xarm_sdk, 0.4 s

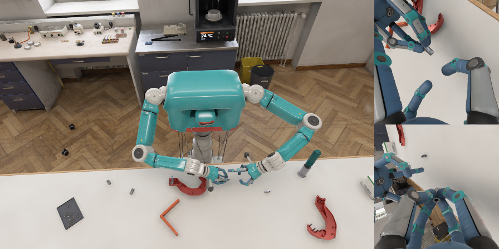R 412 93 879, -1 80 -60, -70 -43 -57, 7, tips 0 -10 124, 10 0 124, 0 10 124, -10 0 123. L 414 166 888, 1 -71 -71, -100 -1 -1, 25, tips 0 19 111, 96 0 109, 0 -19 111, -96 0 108. Base. Camera 962 -74 1930, -67 -2 -74, 1 100 -4
right.set_servo_cartesian([411.9, 92.9, 878.8, -136.8, 34.4, -30.5])
right.set_gripper_position(45)
right.move_thumb(0.0, -10.0, 123.6)
right.move_index(10.3, 0.0, 124.0)
right.move_middle(0.0, 10.1, 123.5)
right.move_ring(-9.9, 0.0, 122.6)
left.set_servo_cartesian([414.3, 165.6, 887.5, -179.5, -45.1, -89.9])
left.set_gripper_position(168)
left.move_thumb(0.0, 19.2, 111.2)
left.move_index(96.3, 0.0, 108.6)
left.move_middle(0.0, -19.2, 111.0)
left.move_ring(-96.3, 0.0, 108.4)
base.move(0.0, 0.0, 0.0)

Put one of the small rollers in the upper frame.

right.set_servo_cartesian([403.6, 55.4, 881.5, -149.1, 27.5, -37.4])
right.set_gripper_position(0)
right.move_thumb(0.0, 0.1, 118.3)
right.move_index(-5.7, -1.0, 115.0)
right.move_middle(2.0, -3.9, 116.3)
right.move_ring(1.2, -1.0, 116.6)
left.set_servo_cartesian([412.0, 203.5, 899.5, -179.6, -35.0, -89.8])
left.move_thumb(0.0, 19.1, 111.2)
left.move_index(96.5, 0.0, 108.5)
left.move_middle(0.0, -18.5, 110.6)
left.move_ring(-95.9, 0.0, 108.8)
